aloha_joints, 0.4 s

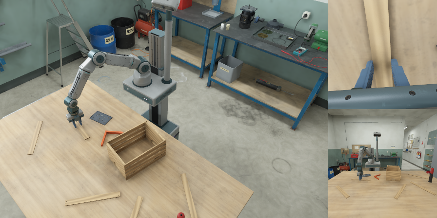R joints 19 57 13 81 -16 43 -77, 652 -111 19, 0 0 -100, -97 23 0, 32. Torso joints 505. Base. Camera 1237 1144 1351, -58 -45 -68, -63 78 2
[0.327, 0.994, 0.225, 1.420, -0.275, 0.753, -1.340, 0.29, 0.505, 0.000, 0.000, 0.000]

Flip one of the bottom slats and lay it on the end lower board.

[0.276, 0.873, 0.223, 1.472, -0.231, 0.824, -1.224, 0.20, 0.505, 0.000, 0.000, 0.000]
